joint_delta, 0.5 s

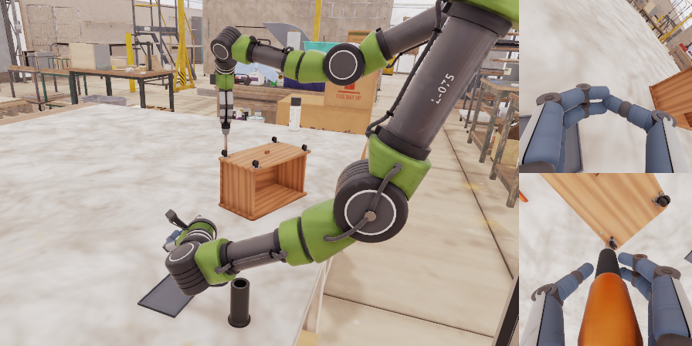R joints -8 52 49 -33 -79 -125, 784 -177 307, -1 -1 -100, -68 73 0, 33, tips 0 -25 145, 12 25 146, -12 25 146. L joints 18 12 52 96 -77 14, 638 195 96, 82 -40 -42, -16 -86 49, 0, tips 0 5 129, 12 -4 130, -12 -4 131. Torso joints 716. Base. Camera 69 776 565, 48 -80 -35, -85 -53 4

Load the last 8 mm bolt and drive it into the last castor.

R498504477492502501488t500507500i500495500m500495500 L499501500499501500500t500500500i500500500m500500499 B500500500
